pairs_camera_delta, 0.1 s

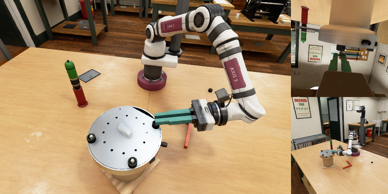R 38 61 421, -99 11 6, 4 72 -69, 8. Camera 552, 5 -72 -69

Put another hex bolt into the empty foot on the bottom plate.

position x=+0 y=+1 z=+1 grip=-8
